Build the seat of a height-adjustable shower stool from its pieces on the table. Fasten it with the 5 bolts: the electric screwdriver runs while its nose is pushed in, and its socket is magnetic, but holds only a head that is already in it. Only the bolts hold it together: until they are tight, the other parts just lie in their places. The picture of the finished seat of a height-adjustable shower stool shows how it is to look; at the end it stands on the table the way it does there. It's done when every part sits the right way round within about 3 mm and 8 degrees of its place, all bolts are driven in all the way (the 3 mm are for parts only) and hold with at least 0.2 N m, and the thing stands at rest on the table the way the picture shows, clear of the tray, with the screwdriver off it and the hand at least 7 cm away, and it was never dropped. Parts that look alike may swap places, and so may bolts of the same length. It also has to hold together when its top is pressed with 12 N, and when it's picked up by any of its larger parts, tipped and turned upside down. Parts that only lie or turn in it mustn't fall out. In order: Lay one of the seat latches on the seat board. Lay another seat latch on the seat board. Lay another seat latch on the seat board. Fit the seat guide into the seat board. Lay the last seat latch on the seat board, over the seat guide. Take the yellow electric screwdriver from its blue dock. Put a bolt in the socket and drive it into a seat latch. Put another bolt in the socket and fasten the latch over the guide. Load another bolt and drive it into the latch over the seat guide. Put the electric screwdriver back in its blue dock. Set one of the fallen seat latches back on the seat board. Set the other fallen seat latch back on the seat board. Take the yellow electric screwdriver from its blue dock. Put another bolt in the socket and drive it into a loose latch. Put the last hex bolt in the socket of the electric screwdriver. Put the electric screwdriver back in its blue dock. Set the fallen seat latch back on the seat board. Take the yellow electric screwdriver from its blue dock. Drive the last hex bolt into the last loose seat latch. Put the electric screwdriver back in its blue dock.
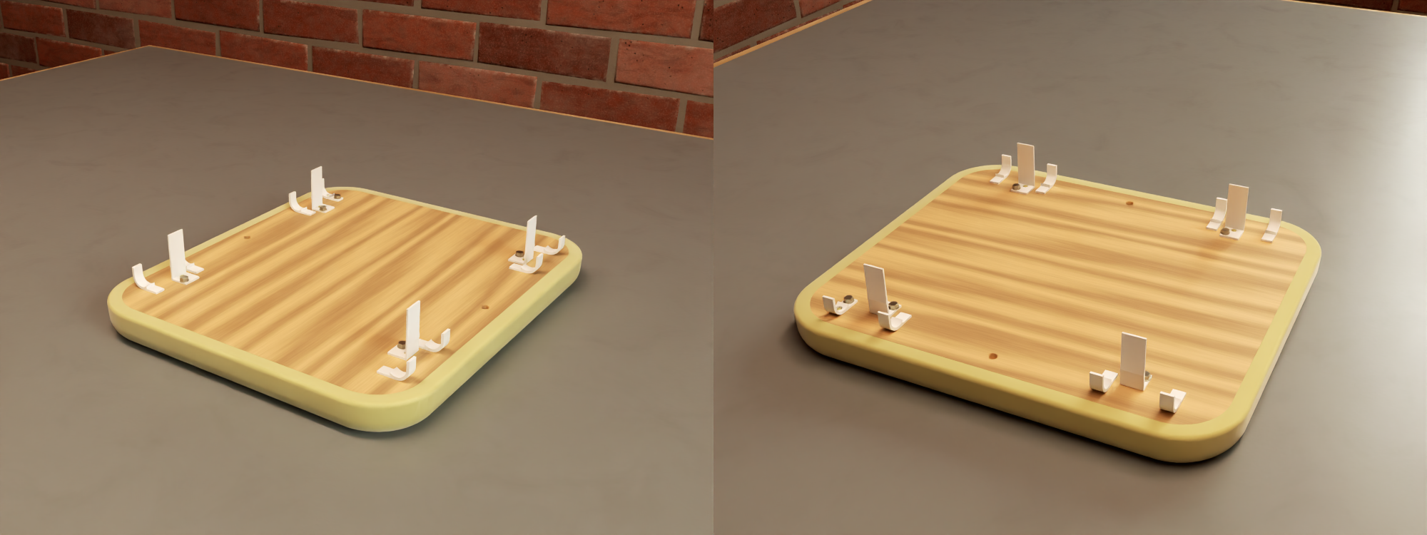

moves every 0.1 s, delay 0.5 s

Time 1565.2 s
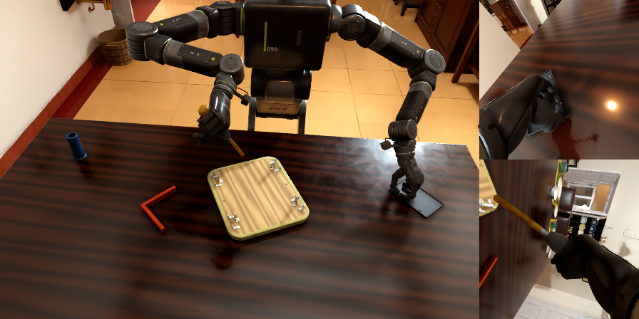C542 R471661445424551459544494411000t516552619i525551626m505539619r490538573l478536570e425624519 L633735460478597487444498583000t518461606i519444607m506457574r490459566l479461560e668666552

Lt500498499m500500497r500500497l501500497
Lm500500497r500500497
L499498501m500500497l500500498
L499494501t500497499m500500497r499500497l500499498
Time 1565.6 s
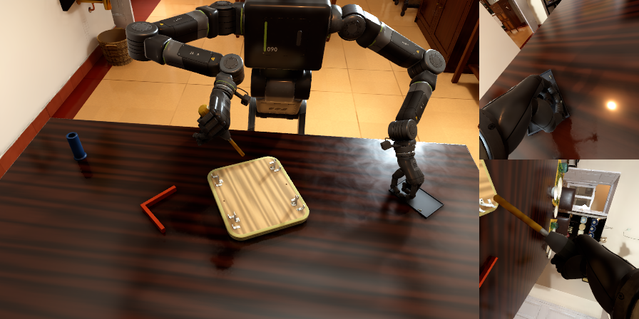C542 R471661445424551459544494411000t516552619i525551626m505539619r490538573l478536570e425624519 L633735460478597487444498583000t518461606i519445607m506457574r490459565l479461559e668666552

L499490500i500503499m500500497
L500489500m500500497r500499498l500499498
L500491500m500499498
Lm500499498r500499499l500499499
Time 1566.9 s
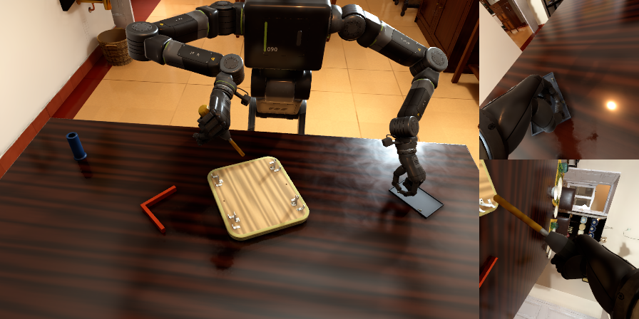C542 R471661445424551459544494411000t516552619i525551626m505539619r490538573l478536570e425624519 L634731460478597487444498583000t518460606i519447607m506455564r490458557l478459552e669663552

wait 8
Lt501497499
hold
hold
hold
hold
hold
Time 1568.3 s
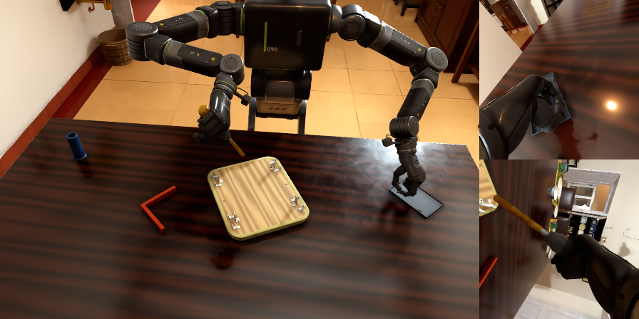C542 R471661445424551459544494411000t516552619i525551626m505539619r490538573l478536570e425624519 L634731460478597487444498583000t518460606i520447607m506455564r490457557l478459552e669663552

R505500500 L493497500500501502500
R517505498e514500486 L480493500500503505500
R528510496 L467490499499505509500
R532514495 L458488498499506512500e494507495
R529514497 L453485496500507513500
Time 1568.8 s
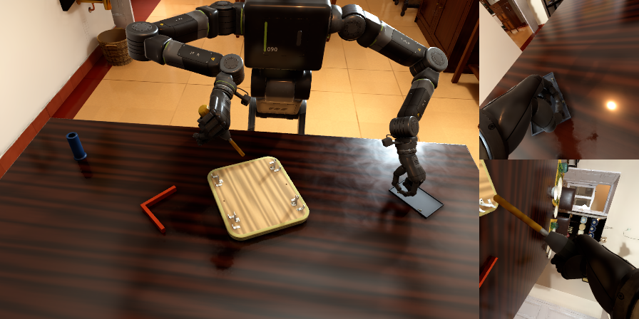C542 R471661445424551459544494411000t516552619i525551626m505539619r490538573l478536570e425624519 L634731460478597487444498583000t518460606i520447607m506455564r490457557l478459552e669663552

R519516500 L452487497500508513500
R510515502 L451488499500508514500
L452485498499508514500
L453484497499508514500
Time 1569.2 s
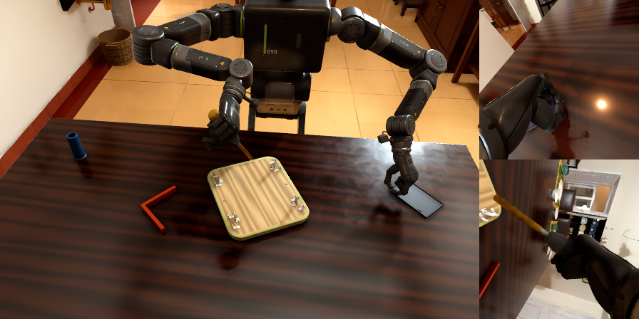C542 R480664443424551459544494411000t516552619i525551626m505539619r490538573l478536570e430624514 L624729459469594488448494585000t518460606i520447607m506455564r490457557l478459552e669665551

L454486497500508513500
L453486497500508513500
R499499501 L454487497499508514500
L454487497499508514500
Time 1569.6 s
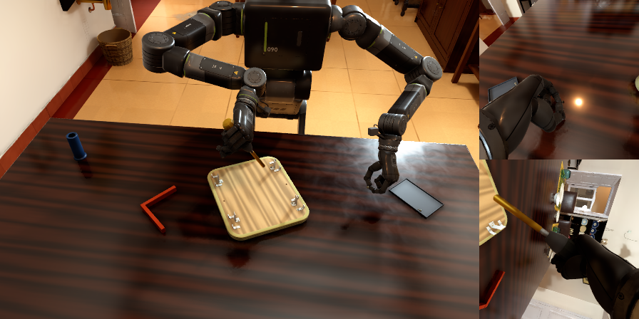C542 R487670443424551459544494411000t516552619i525551626m505539619r490538573l478536570e438627508 L603723458450586493460484590000t518460606i520447607m506455564r490457557l478459552e664670548

L453487497500507513500e481514483
L452486497500507513500
L452487498500508514500
L451487498499508514500
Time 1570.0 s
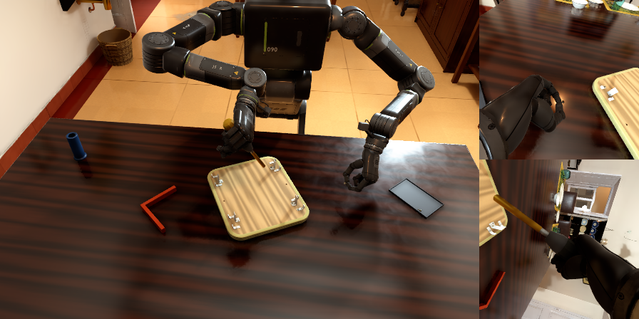C542 R487670443424551459544494411000t516552619i525551626m505539619r490538573l478536570e438627507 L583717456433575499475479594000t518460606i520447607m506455564r490457557l478459552e659676542

L451487498499508514500
L450487498499508513500
L451487498500507513500
L451487498500507513500
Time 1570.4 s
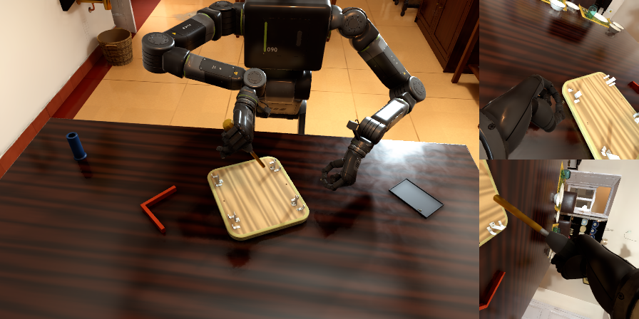C542 R487671443424551459544494411000t516552619i525551626m505539619r490538573l478536570e438627508 L563712455420560507490475596000t518460606i520447607m506455564r490457557l478459552e650683536

L453487497499507513500
L459489497499506512500
L470492497500505509500
L481494498500503505500
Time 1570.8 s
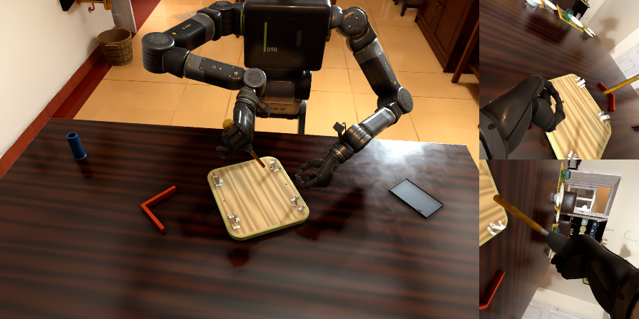C542 R487671443424551459544494411000t516552619i525551626m505539619r490538573l478536570e438627508 L541706454412543517507476597000t518460606i520447607m506455564r490457557l478459552e639689528

hold
L499498501500500501500
L501499502
hold
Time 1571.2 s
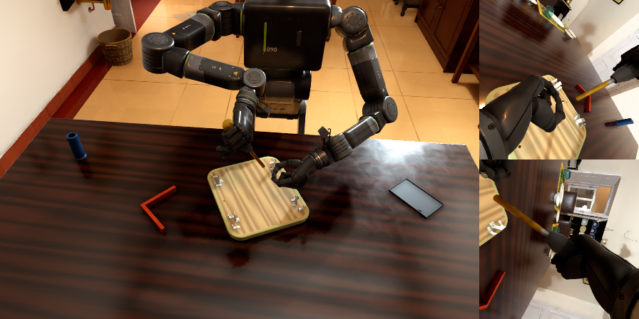C542 R487671443424551459544494411000t516552619i525551626m505539619r490538573l478536570e438627508 L523702453407527526521478595000t518460606i520447607m506455564r490457557l478459552e625693522

L500499501
hold
hold
hold
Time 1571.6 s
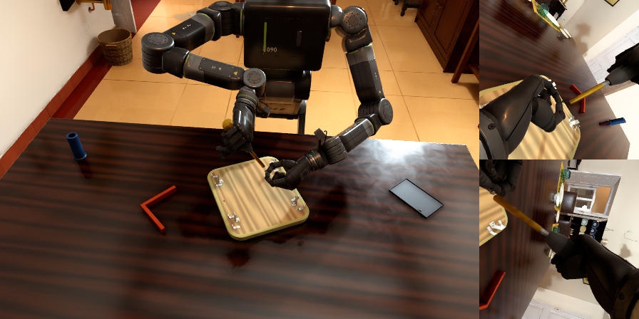C542 R487671443424551459544494411000t516552619i525551626m505539619r490538573l478536570e438627508 L519701452407524528523479595000t518460606i520447607m506455564r490457557l478459552e620694520

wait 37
Li500504498
hold
hold
hold
hold
hold
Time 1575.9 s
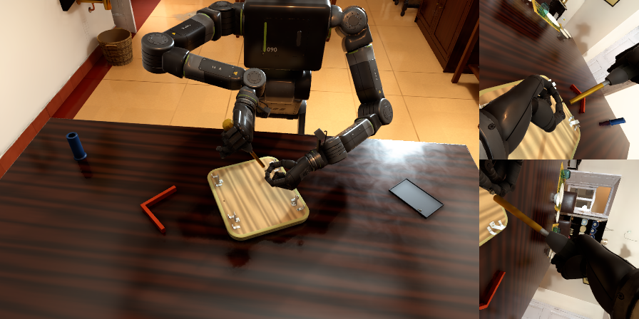C542 R487671443424551459544494411000t516552619i525551626m505539619r490538573l478536570e438627508 L519701452407524528523479595000t518460606i519447607m506455564r490457557l478459552e620694521

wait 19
Lt500498499
hold
hold
hold
R502498503 L502500503
R508500509 L510505509
R516502516499501499500 L518510515
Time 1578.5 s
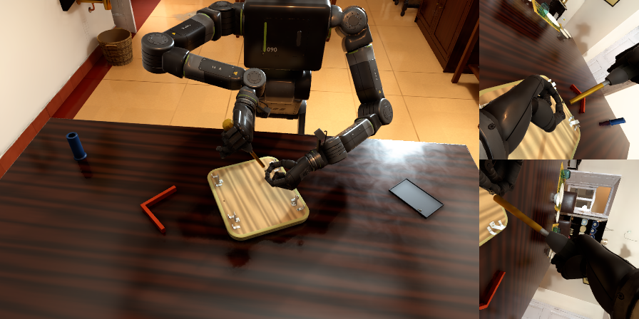C542 R487671443424551459544494411000t516552619i525551626m505539619r490538573l478536570e438627508 L519701452407524528523479595000t518460606i519447608m506455564r490457557l478459552e620694521

R523503522498501500500 L524514520
R526504523498501500500 L526515521
R523508519498501500500 L522512518
R517511513 L514507511499500500500
R511511507 L506502505
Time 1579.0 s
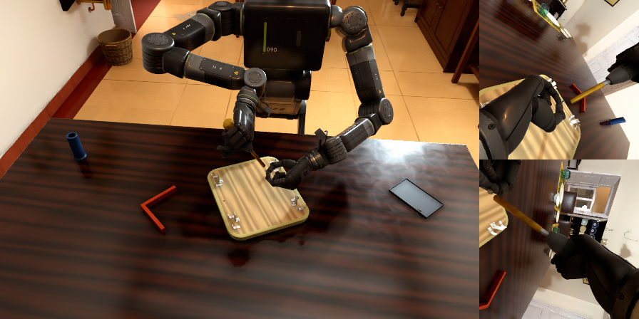C542 R488671444425551459544494411000t516552619i525551626m505539619r490538573l478536570e439628507 L521702454407524528523479595000t518460606i519447608m506455564r490457557l478459552e622694522

R506509503
R503504501 L499499501
R501500501
hold
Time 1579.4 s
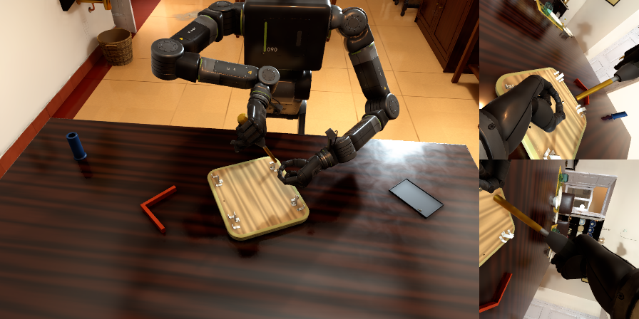C542 R498674452424550458543491410000t516552619i525551626m505539619r490538573l478536570e446631503 L531708462407524528523479595000t518460606i519447608m506455564r490457557l478459552e630696531

hold
hold
hold
hold
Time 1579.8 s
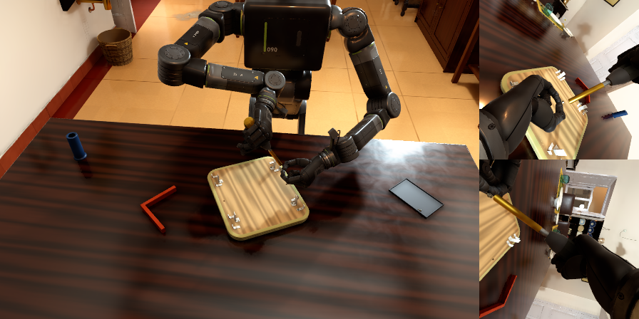C542 R501678454424550459543491410000t516552619i525551626m505539619r490538573l478536570e450634501 L533709462407524527523479595000t518460606i519447608m506455564r490457557l478459552e632696533

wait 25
Lt499498499
hold
hold
hold
hold
hold
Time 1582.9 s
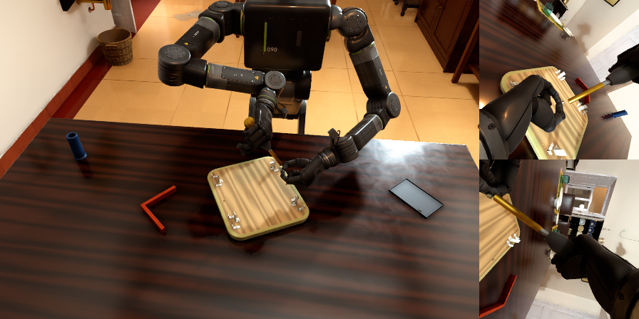C542 R501678454424550459543491410000t516552619i525551626m505539619r490538573l478536570e450634501 L532709463407524528523479595000t518460606i519447608m506455564r490457557l478459552e631696533

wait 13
Lt501497499
hold
hold
L500498502
L501494503
L502490504
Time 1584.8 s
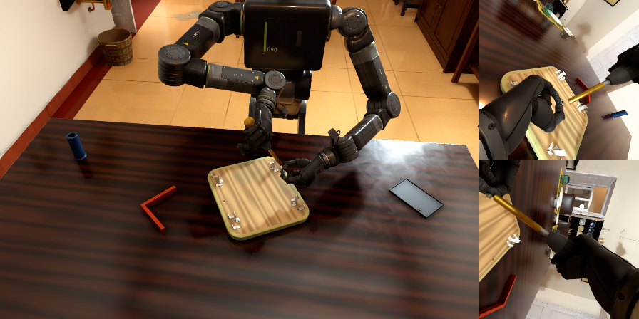C542 R501678454424550459543491410000t516552619i525551626m505539619r490538573l478536570e450634501 L532709463407524528523479595000t517460606i519447608m506455564r490457557l478459552e631696533

L502491503
hold
L500498501
hold
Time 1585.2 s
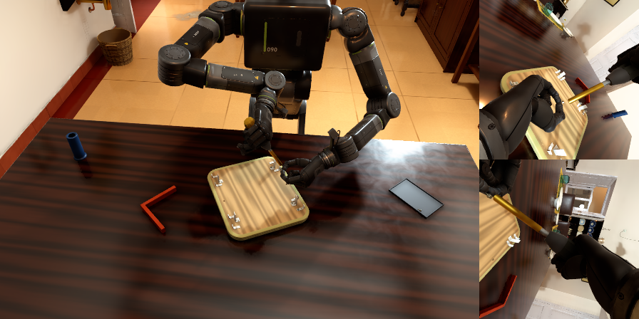C542 R501678454424550459543491410000t516552619i525551626m505539619r490538573l478536570e450634501 L532709463407524528523479595000t518460606i519447608m506455564r490457557l478459552e632696533

hold
hold
L499498501
L498497500
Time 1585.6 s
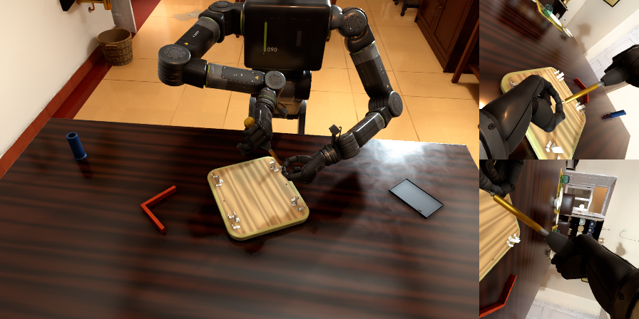C542 R501678454424550459543491410000t516552619i525551626m505539619r490538573l478536570e450634501 L533706463407524528523479595000t518460606i519447608m506455564r490457557l478459552e633695533

L498496500
L498496501
Le502497497
L499497502t500498499
L499497501
hold
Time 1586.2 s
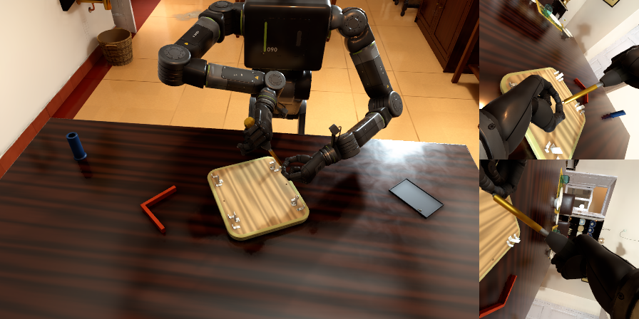C542 R501678454424550459543491410000t516552619i525551626m505539619r490538573l478536570e450634501 L533705463407524527523480595000t518460606i519447608m506455564r490457557l478459552e633695533

L499498501
hold
hold
hold
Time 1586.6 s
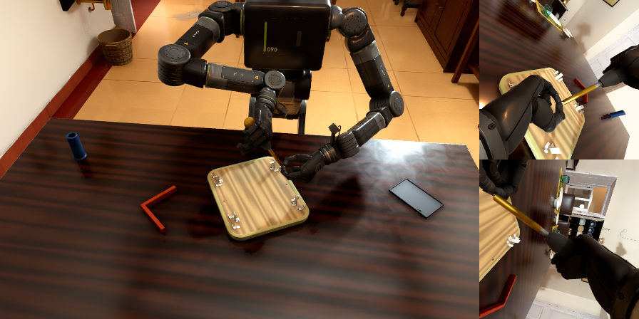C542 R501678454424550459543491410000t516552619i525551626m505539619r490538573l478536570e450634501 L533705463407524528523479595000t517460606i519447608m506455564r490457557l478459552e634694532

Lt501494497i502507496m500500501r500500501
L499497501t502487492i503513491l500501501
L498495501t503480486i504519484
L497493501500500500500t503479485i503520483m500500499r500500499l500500499
L497493501t504479485r500500498
L497493501i505520483m500500498r500499498
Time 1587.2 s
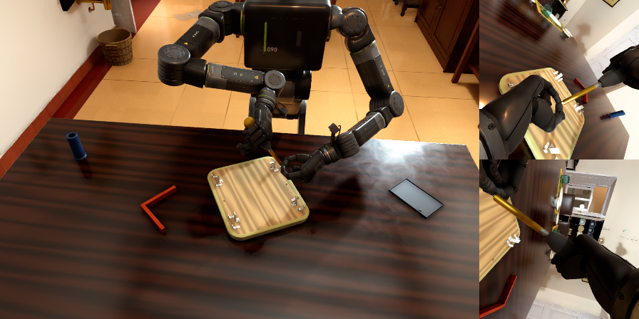C542 R501678454424550459543491410000t516552619i525551626m505539619r490538573l478536570e450634501 L533705463407524528523479595000t517460606i519447608m506455564r490457557l478459552e634694532

L497493501l500499499
L497494500
hold
hold
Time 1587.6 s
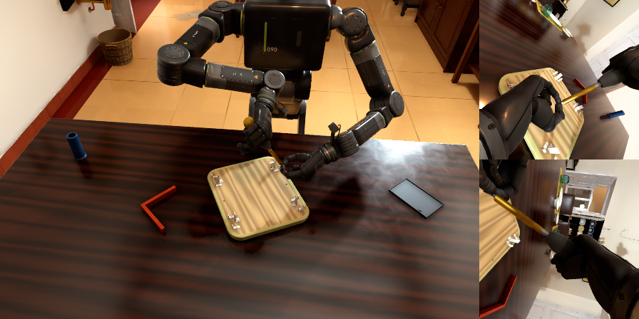C542 R501678454424551459543491410000t516552619i525551626m505539619r490538573l478536570e449634501 L532704464407524528523479595000t517459606i519447608m506455565r490458558l478459552e634694532

L498495499
Li505519484
Lt505482487i504517486
Lt505483488i504516489
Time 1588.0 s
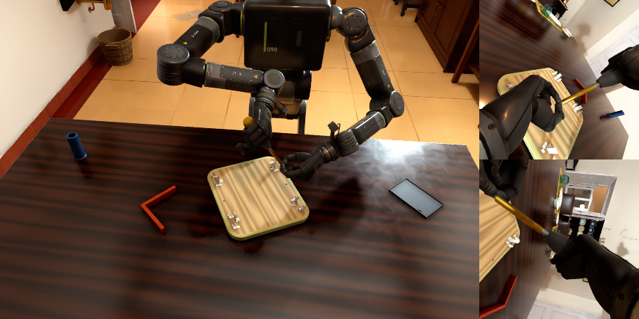C542 R501677454425551459543491410000t516552619i525551626m505539619r490538573l478536570e449634501 L532703464407524528523479595000t516459606i519448607m506455563r490457556l478458551e634694531

Lt504486491i503513491m500500501r500501501l501501501
Lt504489493i502511493m500500502
Lt503491495i501508495m500500503r500501502l501501502
Lt503495497i501505497m500500503r500501502l501501502
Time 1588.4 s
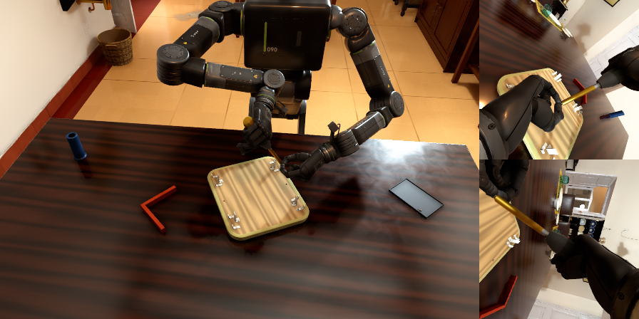C542 R501677454425551459543491410000t516552619i525551626m505539619r490538573l478536570e449634501 L532703463407524528523479595000t516458606i519449607m506455563r490457556l478458551e633694531

Lt502497499i499502499m500501503r500501503l500501503
Lm500501503r500501503
Lm500500503l500500502
L499497501r500500502
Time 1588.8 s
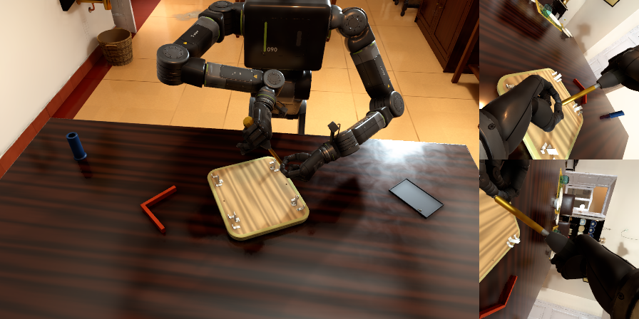C542 R501677454425551459543491410000t516552619i525550626m505539619r490538573l478536570e449634501 L532703463407524528523479595000t516458606i520449607m506456564r490458557l478459552e633694531

L500499502i501503498
L500501501
L500501501r500500499
L499501501t503496498i500504498m500500498r500500498l500500499
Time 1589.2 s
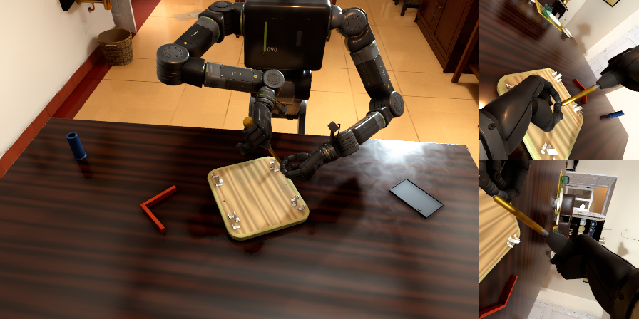C542 R501677454425551459543491410000t516552619i525550626m505539619r490538573l478537570e449634502 L532703463407524528523479595000t514458606i519449607m506457568r490459561l478460555e633694531

L500502501m500500497r500500497l500499498
L501504501t503497498m500500497
L502506501i501503498m500500497r500499497l501499498
L504507502t503497499
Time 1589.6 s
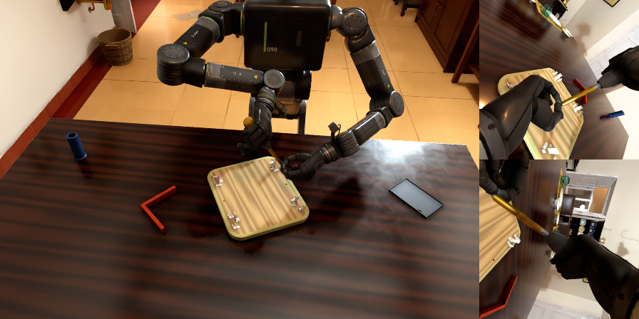C542 R501678454425551459543491410000t516552619i525550626m505539619r490538573l478537570e449634501 L532704463407524528523479595000t515458606i520449607m506456570r490459562l478460556e634694531

L505509502m500500499r499499499l500500499
Lt503498499i500502499m500500501r499500501
L500499501t502498499l500501501
Lr500500501
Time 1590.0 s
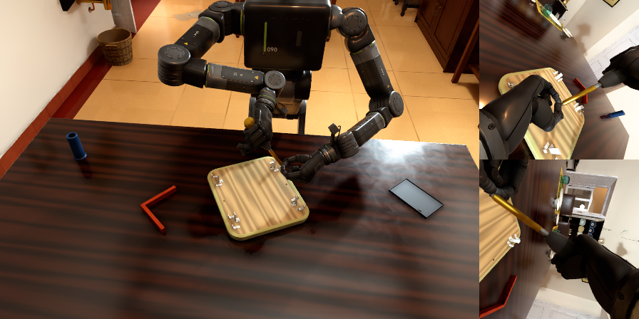C542 R501678454424550458543491410000t516552619i525551626m505539619r490538573l478537570e450634501 L532705463407524528523479595000t515458606i519449607m507456567r490459559l478459554e633694532

Lm500500501
hold
hold
hold
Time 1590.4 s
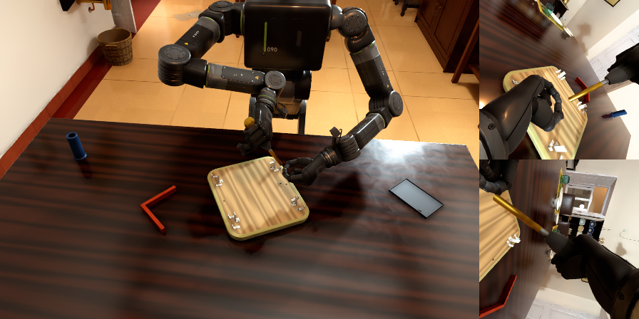C542 R501678454424550458543491410000t516552619i525551626m505539619r490538573l478537570e450634501 L534708464407524528523479595000t516458606i520449607m507456566r490458558l478459553e634695533

Lr500500501
Ll500500501
Lm500500501
hold
hold
hold
hold
hold
hold
hold
hold
hold
Lr500501500
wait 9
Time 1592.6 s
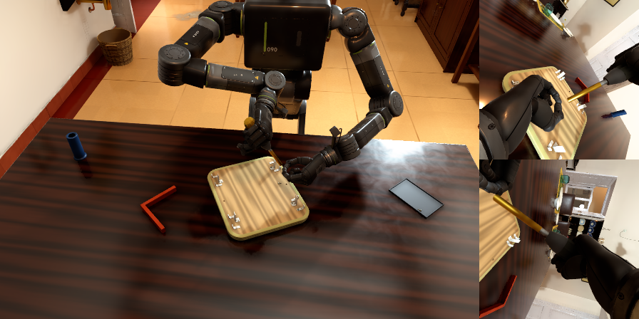C542 R501678454424550459543491410000t516552619i525551626m505539619r490538573l478537570e450634501 L534708464407524528523479595000t515458606i519449607m507456568r490459560l478460554e634695533

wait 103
R493494502 L499499499498502498500t503494497i501505497m500500501
R483488503 L499499497495504494500t504489493i502510493m500500499r500499500
R473482504 L499498495492506491500m500500498r500499498l501499498
R467479505 L499499494489508489500t504486491i502513491m500500497
R470481504 L499499494488509488500t504488492i502511492m500500499r500500499l500500499
R478486503e479489514 L499499494489510487500t503493496i501506496m500501504r500501503l501501502
R488491502 L500500493489509487500t502502500i499496500m500500506r500502504l500501503
L500500492488509487500m500500506r500503504
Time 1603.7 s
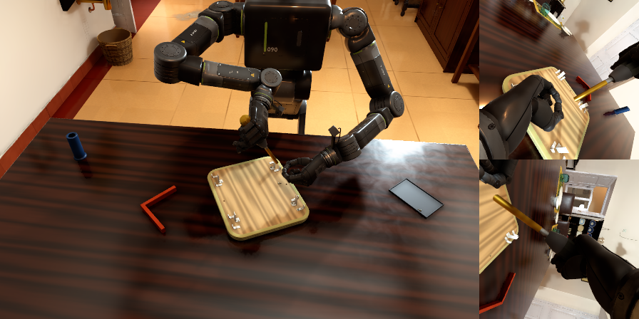C542 R497675454424549459543491410000t516552619i525551626m505539619r490538573l478537570e447633503 L534708463409530530525482595000t516458606i520449607m507456567r490458560l478460554e633694531

L499499493488509488500t502505501i499494501m500500502r500502503l500500502
L499498494488510487500t501502501i500498501m500500502r500500502
L498499494489510487500t500504500i500497500m500500502l500500502
L498499494489509488500t500501500i499500500r500499501
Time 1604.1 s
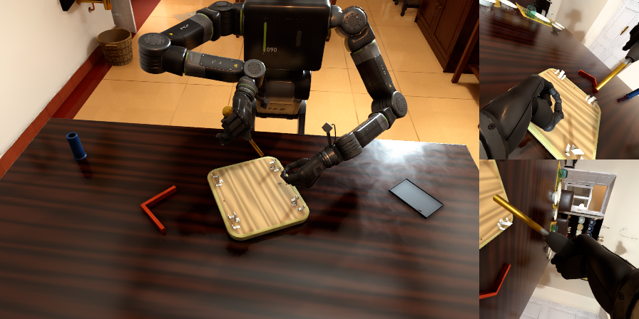C542 R485669455424550458543491410000t516552619i525550626m505539619r490538573l478537570e435629509 L534709460421551535536492593000t516458606i520449608m507457568r490459560l479460554e633690524

L498499494489509488500t500502500i499498500r500499501l500500502
R500498502 L499499494488509487500i500499500r500499501
L499500494488509487500t500502500i500498500l500501502
L499500495488509488500t500501500i500499500r500500501
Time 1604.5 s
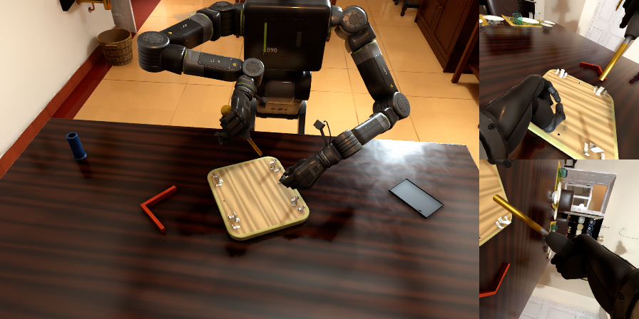C542 R485668455424550458543491410000t516552619i525550626m505539619r490538573l478537570e434628510 L534709456437570534548500588000t518461607i519444608m507457572r490461564l479460557e631686516

L499499495488509488500t500501500i500499500
L498500495489509487500
L498501495489509487500t500501500i500499500
L498501495488510487500
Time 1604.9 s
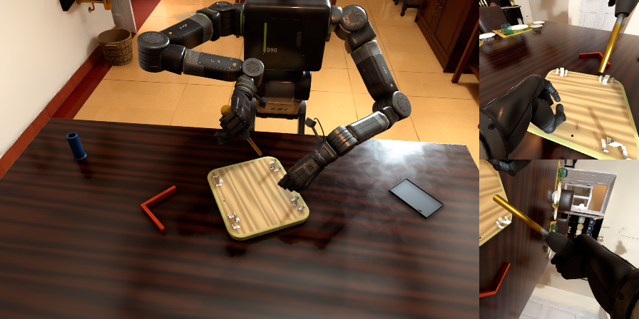C542 R485668456424550459543491410000t516552619i525550626m505539619r490538573l478537570e434628510 L534710453455585529560504580000t518463607i518442608m507456574r490460565l479460559e628681510

L499501495489509488500t500501500
L499500495489509488500t500501500
L499500497490507490500
L499500498493505493500
